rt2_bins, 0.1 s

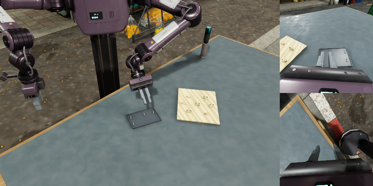R 504 -331 155, 0 0 -100, -100 0 0, 44. L 515 136 74, 82 11 -55, 6 -99 -11, 13. Base. Camera 1271 -79 772, -75 18 -64, 24 97 -1

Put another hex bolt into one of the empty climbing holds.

0 128 128 128 128 128 128 153 128 123 121 122 124 131 225 128 128 128
